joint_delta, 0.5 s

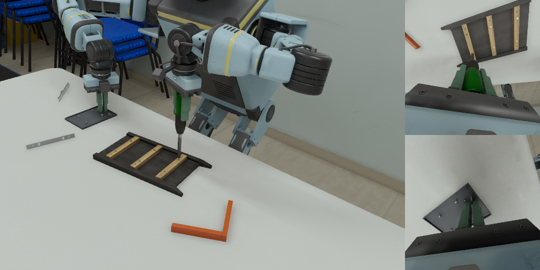R joints 130 55 -117 134 -101 72 13, 371 -228 780, 0 0 -100, -92 40 0, 6. L joints 132 45 -89 121 100 -93 57, 427 175 932, 0 1 -100, -34 -94 -1, 31. Torso joints 339. Base. Camera 1222 830 1461, -70 -51 -50, -62 78 8

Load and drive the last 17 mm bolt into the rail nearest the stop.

R521464510423552495448494 L505500504500504497501469 T497
